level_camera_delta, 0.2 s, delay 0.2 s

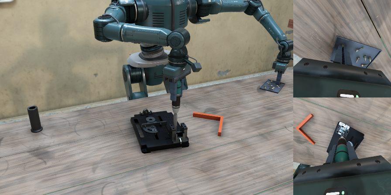R 107 455 909, 1 100 0, -61 0 -79, 30. L 735 640 1443, 0 100 0, -54 0 -84, 4. Base. Camera 655, 0 45 89, 100 0 0

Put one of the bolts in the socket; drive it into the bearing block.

R504500500500500500470 L500502500500500500497 B500500500
